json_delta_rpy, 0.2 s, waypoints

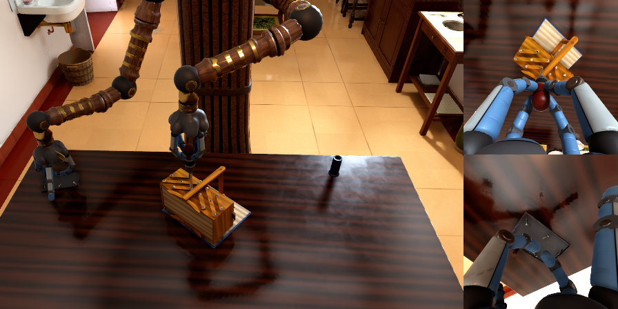R 536 -654 812, 0 0 -100, 13 -99 0, 11, tips 0 -15 163, 142 0 162, 0 15 163, -146 0 158. L 712 -75 1102, 1 -4 -100, -69 72 -4, 28, tips 0 23 177, 22 0 177, 0 -24 178, -24 0 178. Base. Camera 1720 48 1982, -75 2 -66, 1 100 2

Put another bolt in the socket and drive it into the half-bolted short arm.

{"right": {"position": {"x": -0.1, "y": 0.0, "z": 0.1}, "thumb": {"thumb_x": 0.0, "thumb_y": 0.0, "thumb_z": 0.1}, "index": {"index_x": 4.0, "index_y": 0.0, "index_z": -3.8}, "middle": {"middle_x": 0.0, "middle_y": 0.1, "middle_z": 0.0}, "ring": {"ring_x": 0.0, "ring_y": 0.0, "ring_z": 0.3}}, "left": {"position": {"x": -0.1, "y": 0.0, "z": 1.0}, "grip": 0.06, "thumb": {"thumb_x": 3.0, "thumb_y": -28.0, "thumb_z": -18.0}, "index": {"index_x": -38.0, "index_y": 0.0, "index_z": -27.0}, "middle": {"middle_x": 0.0, "middle_y": 42.2, "middle_z": -31.1}, "ring": {"ring_x": 36.0, "ring_y": 0.0, "ring_z": -25.0}}, "base": {"forward": 0.1, "left": 0.1, "turn_left": 0.0}}
